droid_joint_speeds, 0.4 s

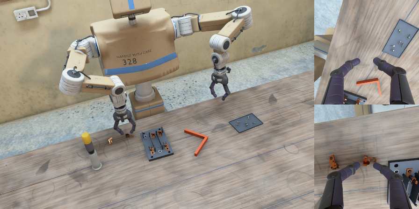R joints 94 18 -120 124 -64 -14 112, 269 -173 40, 0 0 -100, 18 98 0, 32, tips 0 -24 146, 0 24 147. L joints 111 56 -117 127 -75 2 9, 308 342 132, 0 0 -100, 87 50 0, 32, tips 0 24 146, 0 -24 147. Torso joints 485. Base. Camera 1373 -214 1025, -78 16 -61, 29 95 -12

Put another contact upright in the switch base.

[-0.12, 0.00, -0.04, -0.12, 0.05, -0.07, -0.02, 0.75, 0.000, 0.000, 0.000, 0.000, 0.000, 0.000, 0.00, 0.00, 0.00, 0.00, 0.00, 0.00, 0.00, 0.75, 0.000, 0.000, 0.000, 0.000, 0.000, 0.000, 0.000, 0.000, 0.000, 0.000]
